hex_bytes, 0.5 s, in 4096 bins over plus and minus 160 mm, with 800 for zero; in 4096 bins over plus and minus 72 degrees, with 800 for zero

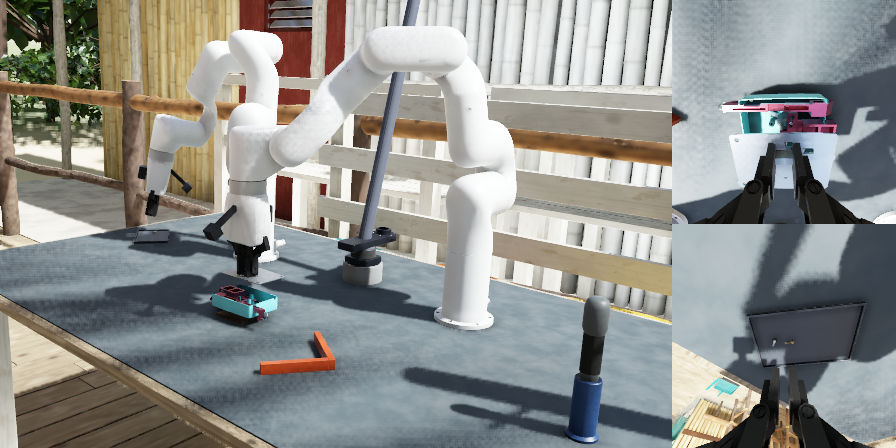R -543 431 2014, -19 98 -3, 9 -1 -100, 9. L -169 400 1349, 0 100 0, -77 0 64, 17. Camera 518, 1 22 97, 100 -4 0

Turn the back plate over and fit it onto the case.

7FF75196F87579E9AFE4A800800800800800800FFB
